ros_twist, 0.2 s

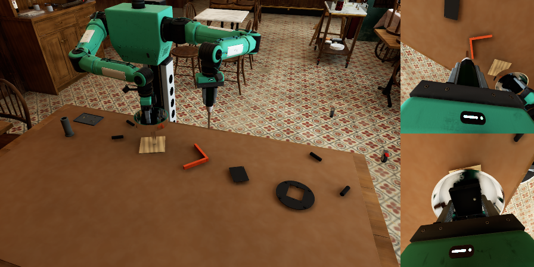R 512 241 177, 0 0 -100, -92 -38 0, 65. L 507 542 313, 1 1 -100, 45 -89 0, 33. Base. Camera 1479 798 864, -77 -24 -59, -29 96 0

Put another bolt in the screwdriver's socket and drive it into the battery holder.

right_twist: {linear: {x: 0.000, y: 0.000, z: 0.000}, angular: {x: 0.00, y: 0.00, z: 0.00}}
right_gripper: {position: 0.055}
left_twist: {linear: {x: 0.000, y: 0.000, z: 0.000}, angular: {x: 0.00, y: 0.00, z: 0.00}}
left_gripper: {position: 0.000}
cmd_vel: {linear: {x: 0.000, y: 0.000}, angular: {z: 0.00}}
